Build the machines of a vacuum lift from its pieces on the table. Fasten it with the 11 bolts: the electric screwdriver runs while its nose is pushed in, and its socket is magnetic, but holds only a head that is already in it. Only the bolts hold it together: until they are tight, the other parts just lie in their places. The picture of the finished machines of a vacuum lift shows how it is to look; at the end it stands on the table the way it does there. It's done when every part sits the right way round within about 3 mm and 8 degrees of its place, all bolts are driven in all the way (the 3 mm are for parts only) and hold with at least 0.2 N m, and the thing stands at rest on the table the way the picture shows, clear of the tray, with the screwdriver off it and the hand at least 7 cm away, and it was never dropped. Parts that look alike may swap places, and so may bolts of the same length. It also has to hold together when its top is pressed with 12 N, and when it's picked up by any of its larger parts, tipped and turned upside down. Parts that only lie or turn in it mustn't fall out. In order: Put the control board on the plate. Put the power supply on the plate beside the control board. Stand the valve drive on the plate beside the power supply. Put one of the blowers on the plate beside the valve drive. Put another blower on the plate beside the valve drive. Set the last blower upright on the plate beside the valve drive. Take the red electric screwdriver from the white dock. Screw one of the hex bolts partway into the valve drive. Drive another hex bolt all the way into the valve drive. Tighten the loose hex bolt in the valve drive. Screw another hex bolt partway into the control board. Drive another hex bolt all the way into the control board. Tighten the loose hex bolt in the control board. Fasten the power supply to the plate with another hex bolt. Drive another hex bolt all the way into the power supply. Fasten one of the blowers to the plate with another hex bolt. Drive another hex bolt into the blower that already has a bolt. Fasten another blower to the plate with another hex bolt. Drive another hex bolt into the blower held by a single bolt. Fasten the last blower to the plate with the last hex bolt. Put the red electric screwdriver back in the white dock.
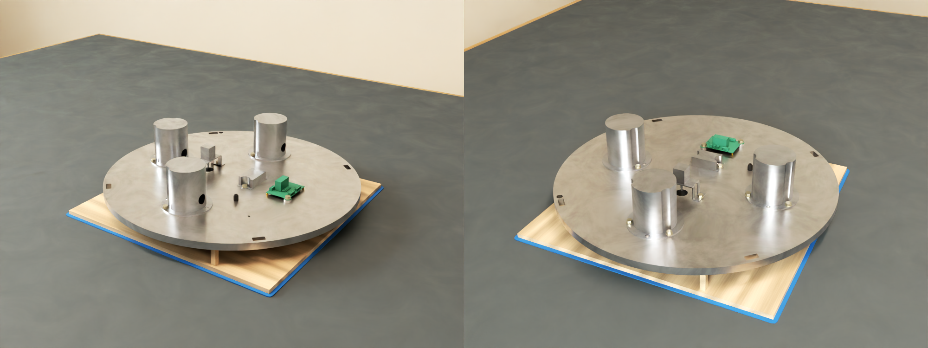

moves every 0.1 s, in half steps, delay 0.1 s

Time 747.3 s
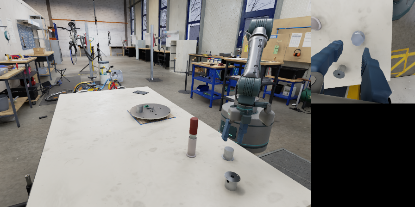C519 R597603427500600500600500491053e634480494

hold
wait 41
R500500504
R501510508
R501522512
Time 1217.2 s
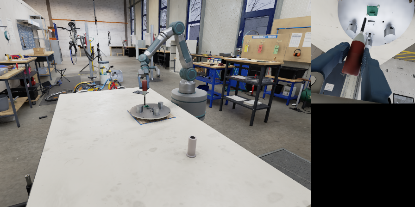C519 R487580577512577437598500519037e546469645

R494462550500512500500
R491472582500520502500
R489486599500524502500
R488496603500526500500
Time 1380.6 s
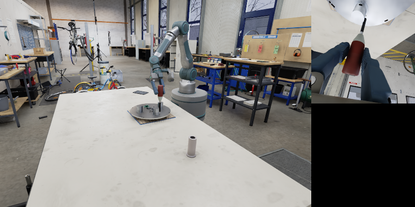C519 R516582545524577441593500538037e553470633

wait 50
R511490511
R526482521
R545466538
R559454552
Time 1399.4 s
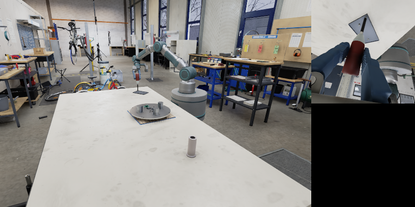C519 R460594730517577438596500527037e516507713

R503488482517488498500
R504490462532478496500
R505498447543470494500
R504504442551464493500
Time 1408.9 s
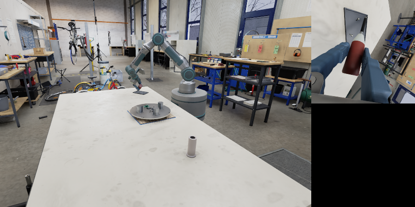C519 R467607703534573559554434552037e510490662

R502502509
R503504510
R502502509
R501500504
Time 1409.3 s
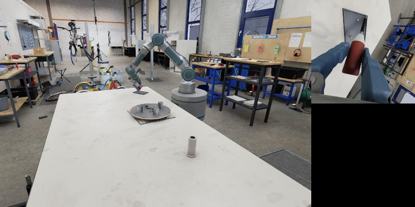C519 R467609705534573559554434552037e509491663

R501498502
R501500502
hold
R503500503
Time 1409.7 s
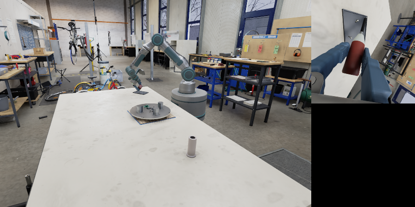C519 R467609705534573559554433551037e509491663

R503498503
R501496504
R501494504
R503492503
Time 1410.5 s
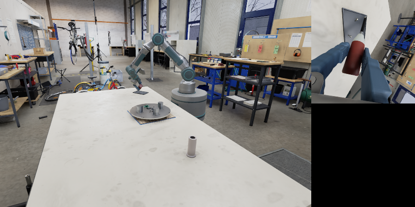C519 R468607704534573559554434552037e510490662

R509488482
R505494493
hold
hold
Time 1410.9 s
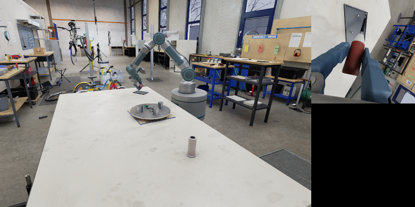C519 R469606701534573559554434552037e511489661

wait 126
R503496500500498500500
R504498505500496500500
R506498511500492500500
R507500512501492502500
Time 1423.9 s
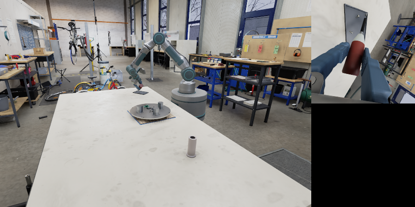C519 R469606701534573559553434552037e512489661

R507500510501492502500
hold
R503496500
hold
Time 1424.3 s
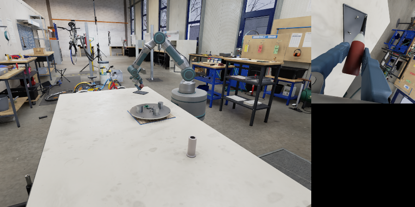C519 R470607704530573561550433555037e513488661

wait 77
R501498502
R501502504
R500502507
R499502508
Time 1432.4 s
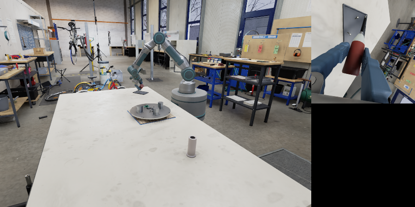C519 R470608705530573561550433555037e512488662

R497500507
R498500504
R500500503
R501500502
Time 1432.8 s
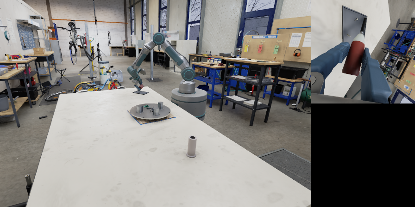C519 R469609706530573561550433555037e511489663

R501498502
hold
R500496500
R500496503
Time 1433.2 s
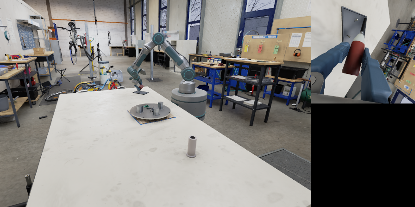C519 R469609707530573561551433555037e511489663

R501494502
R502492499
R504488492
R508484484
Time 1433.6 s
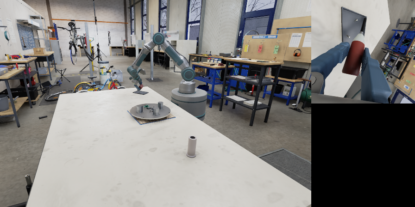C519 R468608707530573561550433555037e511489663

R511484478
R512484475
R509490481
hold
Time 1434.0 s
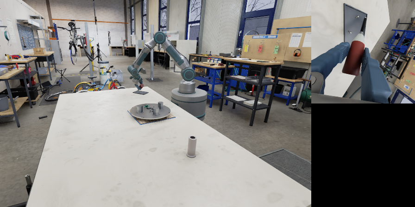C519 R470606702530573561551433555037e513487661

hold
hold
hold
hold
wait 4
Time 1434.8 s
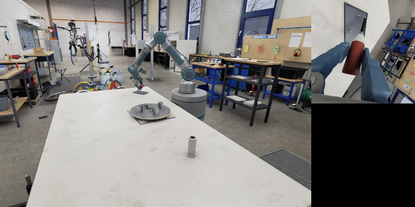C519 R470606702530573561550433555037e513487660

hold
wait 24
R502492499
R502482499
R502472499
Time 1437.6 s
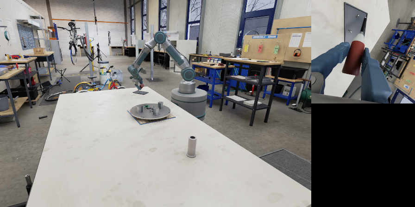C519 R470605702530573561550433555037e514487660

R502466496
R502470496
R500480497
hold
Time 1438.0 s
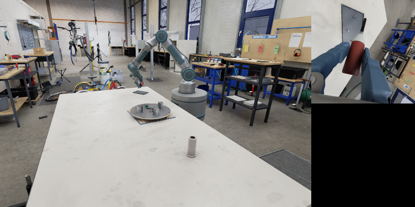C519 R470600702530573561551434555037e517484660

hold
hold
R503496498
B500501500
B500510500
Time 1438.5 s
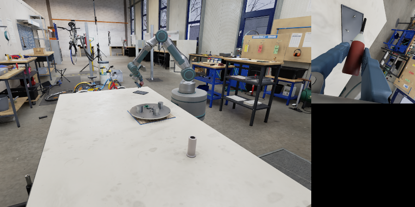C519 R470600701530573561550433555037e517484660

B500525500
B500538500
B500543500
B500538500
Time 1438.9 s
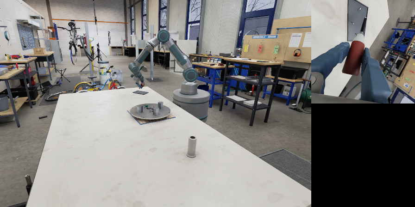C519 R475600690530573561551433555037e521484651

B500525500
hold
hold
hold
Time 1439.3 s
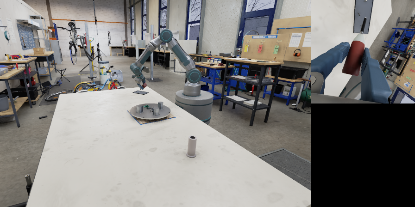C519 R478600682530573561550433555037e525484641

hold
hold
hold
hold
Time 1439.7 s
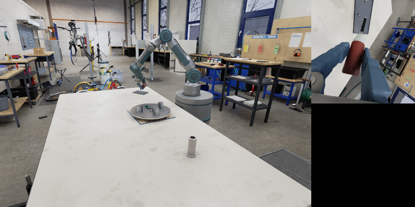C519 R478600683530573561550433555037e525484641

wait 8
R502496496
R504492485499498498500
R507488468495496496500
R511482439490492492500
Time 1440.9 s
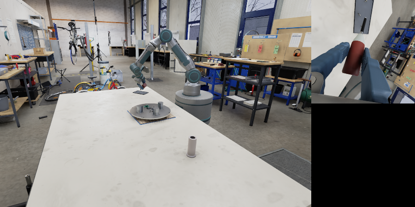C519 R478599682530573561550433555037e525484641

R513478413485488489500
R513474400484486487500
R515474399483486484500
R516474400482486485500
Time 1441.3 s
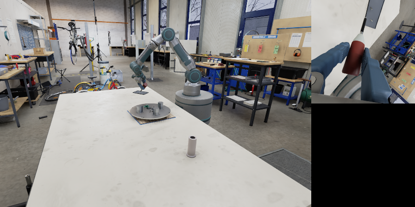C519 R480596665531576557540435565037e529481635

R514472401482488485500
R514470399481488485500
R512472396482486486500
R516472399483486486500
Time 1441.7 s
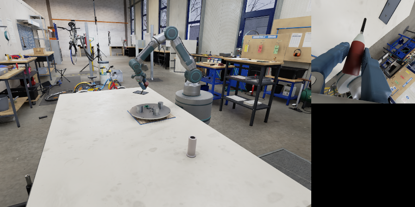C519 R483591644535579550525441576037e533479628

R518470402483486485500
R518472399481486484500
R518472397480486486500
R517474397481488485500
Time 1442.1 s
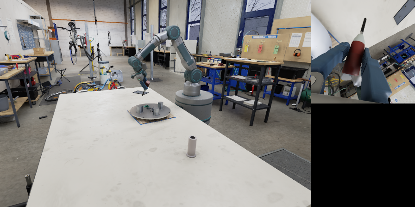C519 R486585623538581544510449585037e535479621

R516474397481488484500
R516474400482486484500
R516474403483486485500
R516474403482486487500
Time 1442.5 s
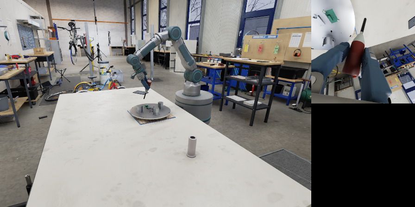C519 R490580601543582538496460591037e536481614

R515472400482486486500
R515470399481486485500
R514470400482488484500
R516470400482488484500
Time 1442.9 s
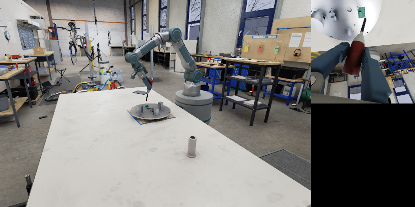C519 R493575579548582533482473594037e535484606

R519470399481486485500
R519472397482486484500
R519476400482486485500
R517490412483488486500
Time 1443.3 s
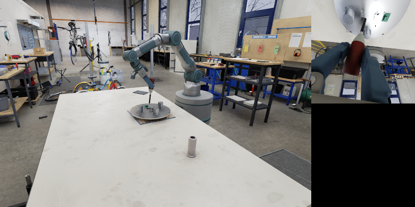C519 R496569557554580528470487594037e532490596

R517506430485490487500
R512532464
R508554495
R506554511498500499500
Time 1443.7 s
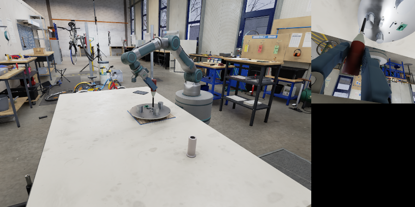C519 R500573542558577525462498592037e530498588

R504540510
R504520506
hold
hold
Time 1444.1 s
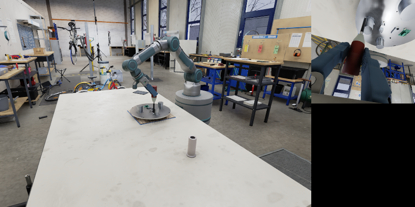C519 R500581543558577525462499592037e529499588

hold
hold
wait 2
R501496503498500499500
hold
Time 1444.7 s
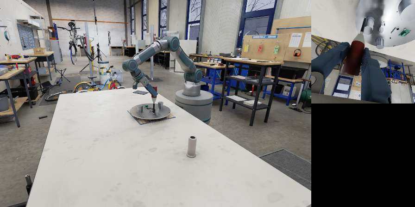C519 R500581543558577525462499592037e529499588

hold
hold
hold
hold
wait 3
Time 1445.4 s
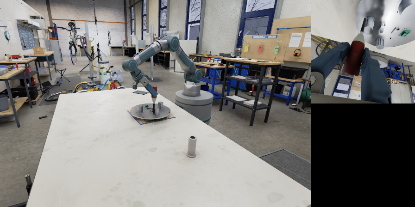C519 R500581543558577525462499592037e529499588

hold
hold
hold
hold
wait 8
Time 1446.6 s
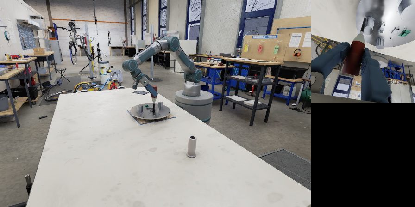C519 R500581543558577525462499592037e529499588

hold
hold
hold
hold
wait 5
